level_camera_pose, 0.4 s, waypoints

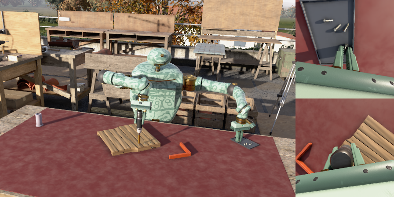R -27 649 1444, -9 93 -36, -97 0 24, 32. L 600 810 1577, 0 100 0, -95 0 -31, 9. Base. Camera 826, 1 33 94, 100 -3 0
R493662611491593464403500524032 L650703644500600500405500469009 B500500500

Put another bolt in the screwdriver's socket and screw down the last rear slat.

R493663611491593464403500524000 L650703644500600500405500469007
